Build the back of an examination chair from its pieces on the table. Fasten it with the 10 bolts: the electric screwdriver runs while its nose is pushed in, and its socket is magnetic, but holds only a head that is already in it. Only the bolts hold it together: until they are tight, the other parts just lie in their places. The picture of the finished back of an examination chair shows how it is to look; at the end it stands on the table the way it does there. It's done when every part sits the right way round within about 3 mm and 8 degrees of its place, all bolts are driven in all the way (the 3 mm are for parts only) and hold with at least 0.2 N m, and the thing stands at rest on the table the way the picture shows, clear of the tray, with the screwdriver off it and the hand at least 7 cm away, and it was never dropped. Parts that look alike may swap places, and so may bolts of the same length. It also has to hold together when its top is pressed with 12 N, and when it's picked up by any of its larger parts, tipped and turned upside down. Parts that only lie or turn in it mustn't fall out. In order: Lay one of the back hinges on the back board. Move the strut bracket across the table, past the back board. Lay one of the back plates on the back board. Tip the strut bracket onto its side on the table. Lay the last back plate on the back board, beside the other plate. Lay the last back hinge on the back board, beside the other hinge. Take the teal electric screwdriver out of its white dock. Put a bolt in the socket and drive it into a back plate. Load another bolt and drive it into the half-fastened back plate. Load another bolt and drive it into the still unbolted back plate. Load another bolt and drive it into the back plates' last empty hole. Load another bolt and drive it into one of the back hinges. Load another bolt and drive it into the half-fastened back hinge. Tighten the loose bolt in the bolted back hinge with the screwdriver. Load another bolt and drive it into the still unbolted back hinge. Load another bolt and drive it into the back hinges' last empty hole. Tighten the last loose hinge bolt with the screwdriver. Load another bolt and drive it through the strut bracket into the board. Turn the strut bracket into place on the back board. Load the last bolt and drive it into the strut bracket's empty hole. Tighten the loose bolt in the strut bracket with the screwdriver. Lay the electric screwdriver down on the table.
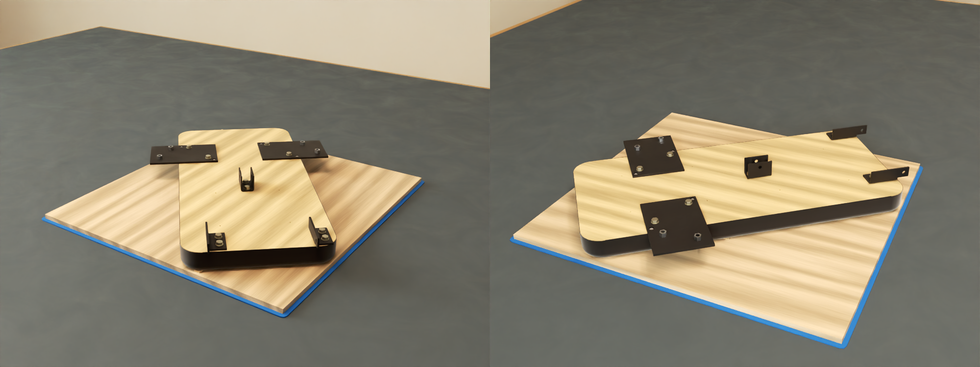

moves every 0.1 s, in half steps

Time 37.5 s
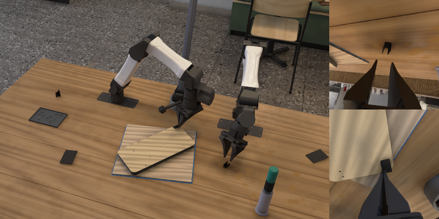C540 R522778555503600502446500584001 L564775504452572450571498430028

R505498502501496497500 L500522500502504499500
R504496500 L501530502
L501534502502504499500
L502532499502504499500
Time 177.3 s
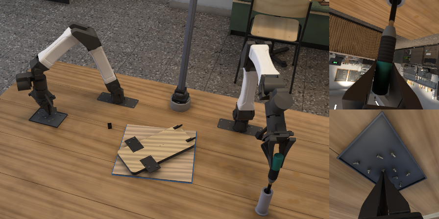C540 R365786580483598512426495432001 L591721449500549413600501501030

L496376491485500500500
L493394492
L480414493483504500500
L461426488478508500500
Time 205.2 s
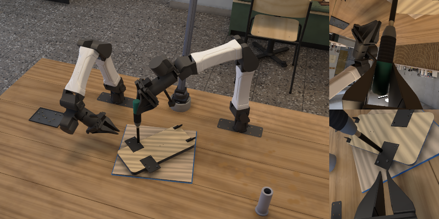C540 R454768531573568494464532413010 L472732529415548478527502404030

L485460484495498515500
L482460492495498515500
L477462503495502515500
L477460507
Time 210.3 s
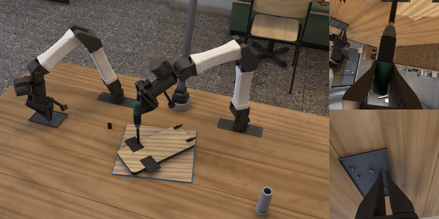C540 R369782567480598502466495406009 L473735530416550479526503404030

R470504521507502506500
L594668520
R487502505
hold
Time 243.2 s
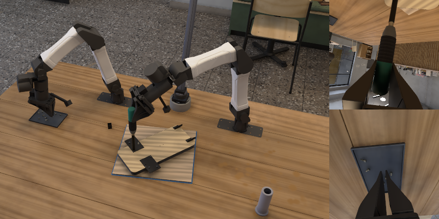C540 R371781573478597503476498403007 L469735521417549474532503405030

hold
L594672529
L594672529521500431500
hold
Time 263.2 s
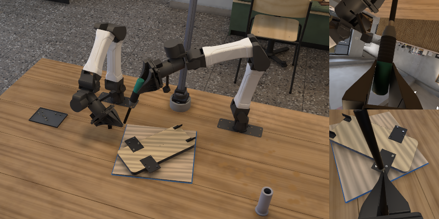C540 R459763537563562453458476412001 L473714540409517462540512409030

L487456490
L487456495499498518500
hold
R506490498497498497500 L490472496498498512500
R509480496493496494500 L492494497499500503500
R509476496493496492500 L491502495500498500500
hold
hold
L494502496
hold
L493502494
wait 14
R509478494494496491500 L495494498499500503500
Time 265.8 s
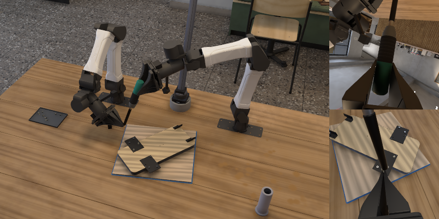C540 R459763537563562453459476412001 L473715540409518462540512409030

R509482494501500491500 L498470501499500509500
R506486493506506489500 L502448506498500516500
R504492494509508490500 L505434502498500522500
R502496495508506493500 L505424502499500524500
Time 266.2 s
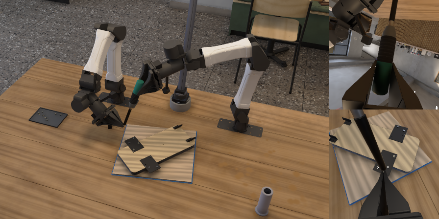C540 R459763536563562454454483413001 L473715540409517462540512409030

R503496497505504496500 L505424502
L503426503499500524500
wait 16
R502498499 L501428502
R504498500502500499500 L496434502498500522500
L496436502
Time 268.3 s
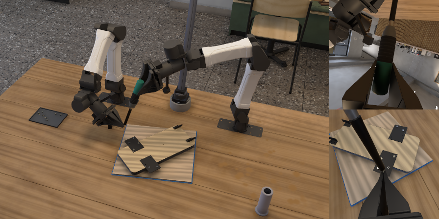C540 R460763536564562454452485413001 L473715540409518462540512409030

R504500500 L496438502
R504492498498498496500 L496452502498500516500
R507482497495496493500 L497478499499500507500
R509478496493496492500 L499488498500500504500
R509478496 L498488501
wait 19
R506484498495498493500 L496480500499500507500
R503492497497498497500 L492470497498500512500
R503490497 L492474497
R505484496494498496500 L492486501500500506500
R507480497493496494500 L493498499501500502500
R509474496490496491500 L495512498501500497500
R515458494486492486500 L500544500500502485500
R519440494479488480500 L509584501501502471500
R521434494478486479500 L513592501502504467500
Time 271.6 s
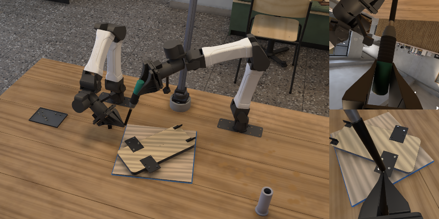C540 R460762536565561455453485413001 L473716540409519463540512409030

R520436490482484477500 L516584498499508470500
R520442490489476479500 L516582498494520470500
R520448492497466482500 L517584500492530469500
R521450494501462482500 L518584501490536470500
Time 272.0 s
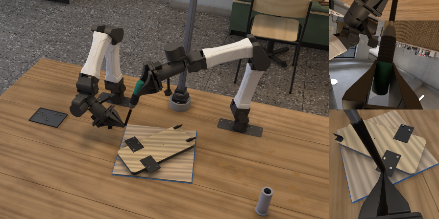C540 R461763536568564466463490408001 L473716540406519472530507405030

R524450495503462481500 L518582501490538470500
R524450496507462480500 L517584500492538469500
R526450496509464479500 L514586498493538468500
R526450496508472477500 L512586497495530467500
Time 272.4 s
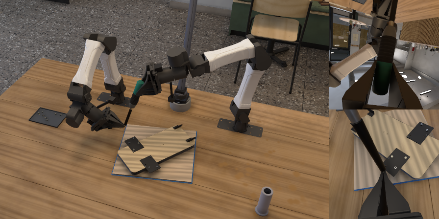C540 R461764537572569491489498401001 L474716540402518495504496400030

R525450498506484478500 L508584499498518468500
R519464499504492483500 L502548499499510481500
R511482500503496492500 L495498498496506500500
R509488501504498494500 L493482499496502506500
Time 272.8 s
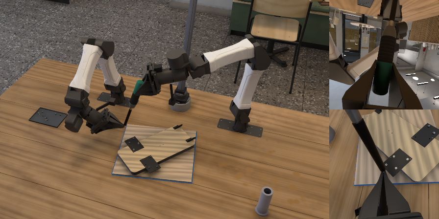C540 R460764536572570498498499400001 L473715540402517503495491400030

R508488503 L491482499
hold
R510488503
hold
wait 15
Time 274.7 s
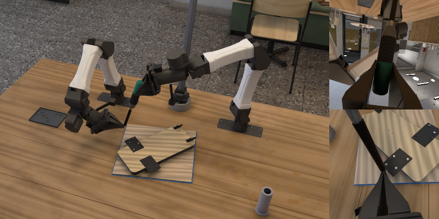C540 R460764536572570498498500400001 L473715540402518503495491400030

R510488503504500494514
R505492502505500496509 L493470499496502510500
R502498504504500498500 L490448497494502517500
R495504504504498500500 L494432500491502521500
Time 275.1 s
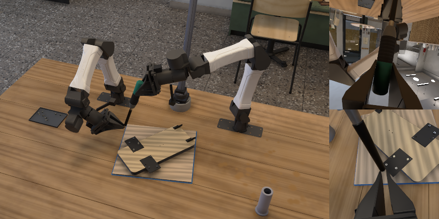C540 R460764536571570498498500400010 L473716540402518503495491400030

R490508502503498501500 L501416502490502523500
R486512502503500501500 L505406502491502525500
R480512499 L509402505
R483512500 L509402505
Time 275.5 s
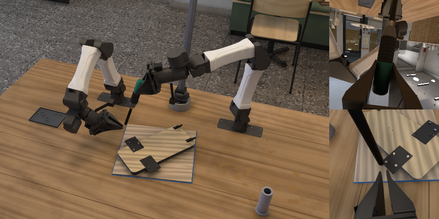C540 R458766536571570498498500400010 L474713540402518503495491401030

R489510500
hold
hold
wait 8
L503420503
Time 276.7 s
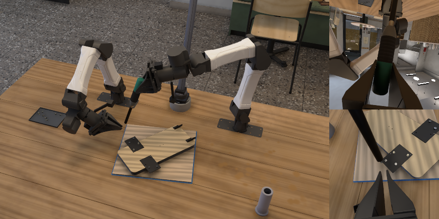C540 R457766536571570499498500400010 L474712540402517503495491401030

R498504494503500501500 L498432494493498520500
R498502486504504498500 L491446484496494517500
R501502465508510499500 L489454461498486512500
R506500439512516497500 L487460441503478507500
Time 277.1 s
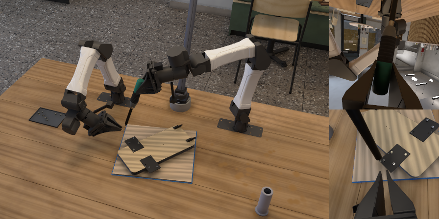C540 R457767534571570498495503400010 L474713537402519499499492400030

R510500414516524496500 L491470413505468502500
R513500400521528494500 L496480394507462497500
R518502396525530492500 L504486384509456494500
R522502396527530491500 L513486383509454496500
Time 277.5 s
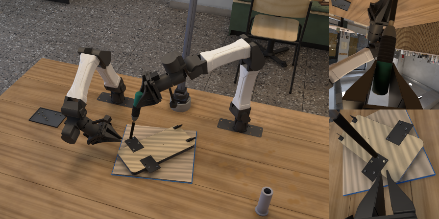C540 R459767516573569495478517404010 L475718520408532479522499402030

R522502411523526493500 L518486391507456497500
R518504428519522494500 L518484402504462498500
R515506451513514495500 L514478423501470502500
R510506472507508495500 L507472443499478507500
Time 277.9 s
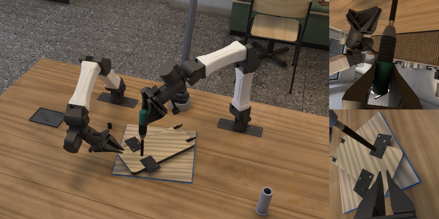C540 R463767503574567493464530412010 L480725503420544460546502411030

R507504486 L501470465
L495470483493494516500
L494470490492496516500
L497470493492496516500
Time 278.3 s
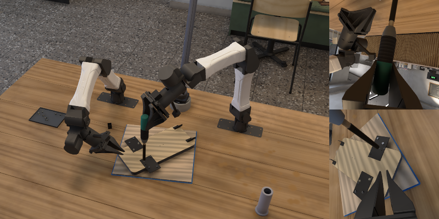C540 R463767502574567493463531412010 L482727500422545457550502413030

hold
L494450491
hold
hold
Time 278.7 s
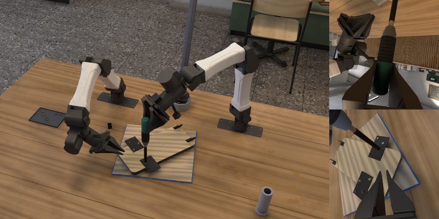C540 R463767502574567493463531412010 L482730500423546457550502413030

hold
hold
hold
hold
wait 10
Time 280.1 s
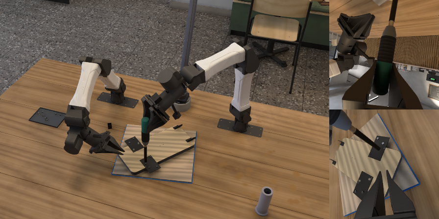C540 R463767502574567493463531412010 L482730500423546457550502413030

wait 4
L490448491490498517500
L484462492493500514500
L482468488492500512500
L481472486494498511500
L484472483
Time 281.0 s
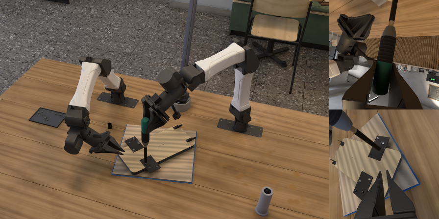C540 R463767502574567493463531412010 L482731500423547457550503413030

L487468479
L484464487
L479464496492502512500
L476464499
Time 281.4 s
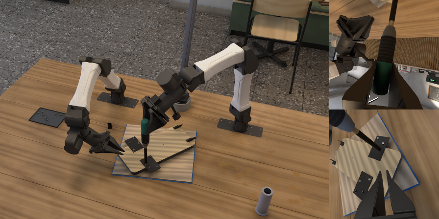C540 R463767502574567493463531412010 L481732500423548458549503413030

hold
L483466490
L487466479493498514500
L489466479
L487468479492498512500
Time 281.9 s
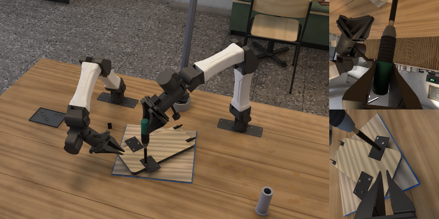C540 R463767502574567493463531412010 L482731499423547457550503413030

L482468488492500512500
L476468499494502511500
L474470500494502511500
hold
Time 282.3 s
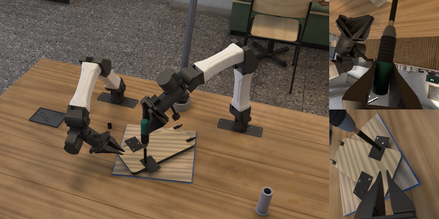C540 R463767502574567493463531412010 L481732500423547457550502413030

L484470492
L490470480494498511500
L489472479
L489472479494498511500
L486472486
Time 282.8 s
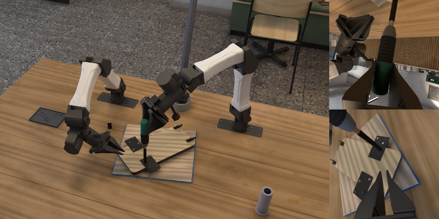C540 R463767502574567493463531412010 L482732499423547457550503414030

L481472495493500509500
L480474498493502509500
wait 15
L487460495493500514500
L494440496492500516500
L497434499492500518500
L496434502
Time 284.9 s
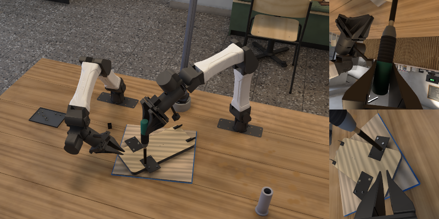C540 R463767502574567493463531412010 L481731499423547457550503413030

L496434502
hold
L494434500490500519500
hold
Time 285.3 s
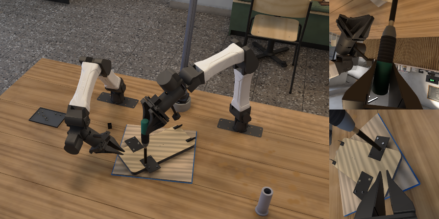C540 R463767502574567493463531412010 L482731499423547457550503413030

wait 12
L495436498490500517500
hold
hold
hold
L495434498
hold
hold
hold
hold
hold
hold
hold
hold
hold
hold
hold
L494436496
L489448494491500515500
L481462490493500514500
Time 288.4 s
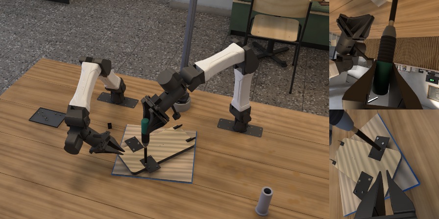C540 R463767502574567493463531412010 L482731500423547457550503413030

L481466486493500514500
L480466489492500512500
L483466485
L487466479492498512500
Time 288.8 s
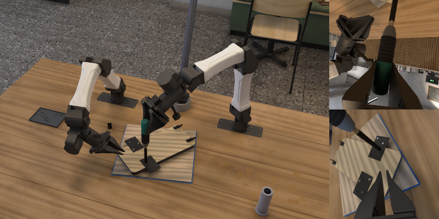C540 R463767502574567493463531412010 L482732499423548457550503414030

L481464490493500514500
L477464501493502514500
L476466499492502512500
L479466496
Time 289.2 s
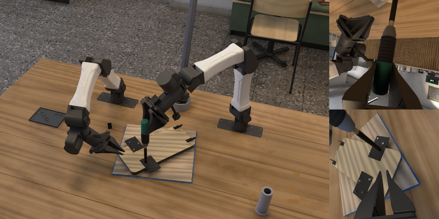C540 R463767502574567493463531412010 L481731500423548457550503413030

L484466487492500512500
L489468479492498512500
L489468479
L486468482
L479468491494500511500
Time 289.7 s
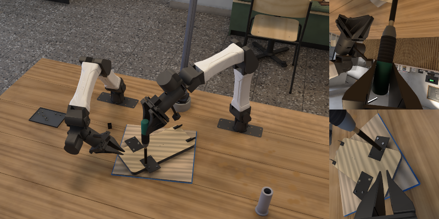C540 R463767502574567493463531412010 L482732499423548457550503414030

L475468502494504511500
L477470501
hold
L485472489494500511500
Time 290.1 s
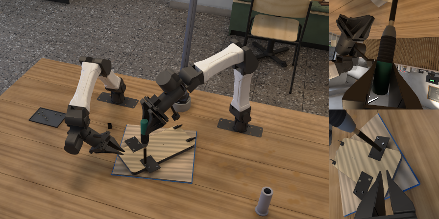C540 R463767502574567493463531412010 L481731500423548458550503413030

L491472478494498511500
L492472480494498511500
L489474483
L485474489
L481474495493502509500
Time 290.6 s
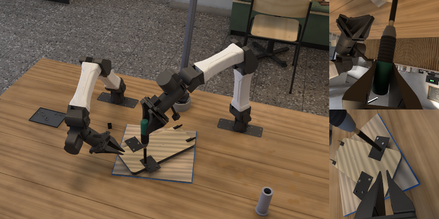C540 R463767502574567493463531412010 L481731499423548458550503413030

L481474495
hold
hold
hold
hold
hold
hold
hold
hold
hold
hold
hold
hold
hold
hold
L484472493
L490454496490500513500
L495438498487500516500
L497434499
L497434499
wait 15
L495440498
L489454494491500515500
L485464491493500514500
L484464492
L484464492
L487464484492498512500
hold
L480464498492502512500
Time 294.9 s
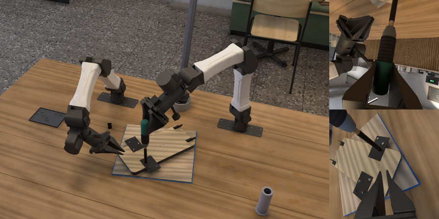C540 R463767502574567493463531412010 L481732499423548458550503413030

L476462504493504514500
L478464498
L480466493
L485466484492498512500
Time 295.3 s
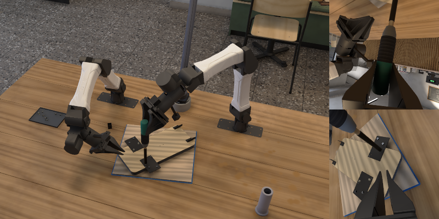C540 R463767502574567493463531412010 L481732499423548458550503413030

L489464479
L489464483493498514500
L485462489
L480464498492502512500
L477464501492504512500
L478464498
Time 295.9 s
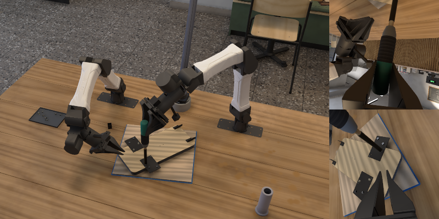C540 R463767502574567493463531412010 L481733499423549458549503413030

L481464495
L488464486493498514500
L490464480493496514500
L489464483
L486466486
L480466493492500512500
L478466498492502512500
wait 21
R498500494500500500503 L490486497496500506500
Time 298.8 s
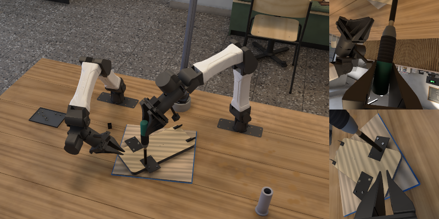C540 R463767502574567493463531412013 L481733499423549458550503413030

R488496498499502503500 L512538508506500489500
R474494500497504508496 L539594521518500469500
R451498503496510512500 L566646536529500449500
R426498509497516519500 L583678546535500438500
